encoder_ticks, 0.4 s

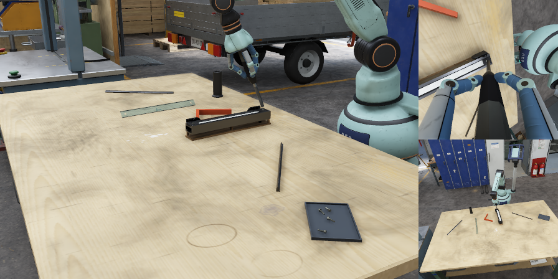R joints 21 18 90 2 84 -158, 372 -151 182, -36 11 -92, -65 68 34, 24, tips 0 -19 145, 21 9 147, -15 10 145. Torso joints 155. Base. Camera 1169 1115 489, -42 -84 -34, -89 46 -1
2290,2257,3076,2072,2999,254,24,0,-19,145,21,9,147,-15,10,145,155,0,0,2048

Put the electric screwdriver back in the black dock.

2309,2249,3070,2072,3004,291,8,0,8,129,-18,-12,118,17,-7,120,155,0,0,2048
